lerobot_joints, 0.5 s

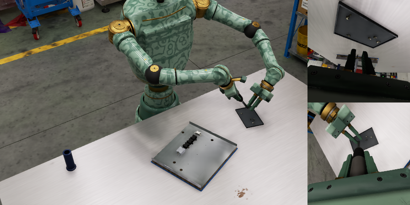R joints 82 1 -81 64 -110 71 -22, 535 138 191, 1 58 -82, 86 -42 -29, 29. L joints 69 45 -85 63 -74 71 -112, 537 236 67, -1 -68 -73, 100 -1 0, 17. Torso joints 328. Base. Camera 1606 -897 1380, -68 36 -64, 51 86 -5
{"right_j1.pos": 81.6, "right_j2.pos": 1.4, "right_j3.pos": -80.7, "right_j4.pos": 64.0, "right_j5.pos": -109.7, "right_j6.pos": 70.6, "right_j7.pos": -22.4, "right_grip.pos": 27, "left_j1.pos": 68.8, "left_j2.pos": 44.8, "left_j3.pos": -84.8, "left_j4.pos": 63.4, "left_j5.pos": -74.2, "left_j6.pos": 71.4, "left_j7.pos": -112.1, "left_grip.pos": 15, "t1.pos": 328.5, "forward.pos": 0.0, "left.pos": 0.0, "turn_left.pos": 0.0}

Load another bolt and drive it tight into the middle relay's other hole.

{"right_j1.pos": 82.9, "right_j2.pos": 3.3, "right_j3.pos": -80.8, "right_j4.pos": 66.2, "right_j5.pos": -109.3, "right_j6.pos": 72.1, "right_j7.pos": -22.1, "right_grip.pos": 0, "left_j1.pos": 68.4, "left_j2.pos": 44.9, "left_j3.pos": -85.2, "left_j4.pos": 63.2, "left_j5.pos": -74.9, "left_j6.pos": 70.7, "left_j7.pos": -112.0, "left_grip.pos": 9, "t1.pos": 328.6, "forward.pos": 0.0, "left.pos": 0.1, "turn_left.pos": 0.0}
